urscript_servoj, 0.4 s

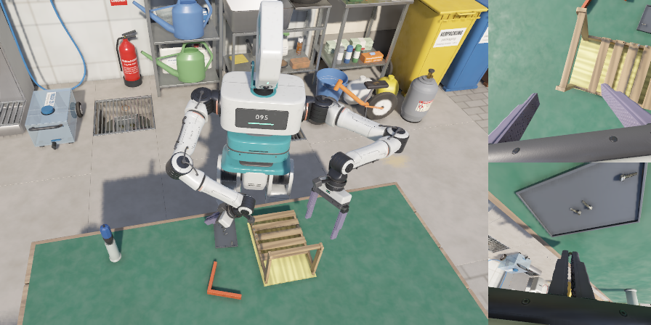R joints 77 13 -117 91 -96 101 11, 332 -194 46, -22 -61 -76, 95 -32 -2, 6. L joints 92 59 -83 113 -95 83 2, 489 235 280, 29 -12 -95, -77 -62 -16, 116. Torso joints 407. Base. Camera 1306 -53 1395, -71 0 -71, -5 100 4
servoj([1.3355, 0.2274, -2.0384, 1.5827, -1.6743, 1.7608, 0.1981]) # right
rq_move(243) # right
servoj([1.6130, 1.0276, -1.4422, 1.9803, -1.6604, 1.4445, 0.0379]) # left
rq_move(24) # left
set_torso([0.407])
set_base([0.000, 0.000, 0.0000])

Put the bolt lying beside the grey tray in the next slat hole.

servoj([1.3856, 0.3459, -1.8869, 1.6675, -1.6518, 1.5933, 0.0142]) # right
rq_move(255) # right
set_base([0.000, 0.000, 0.0003])
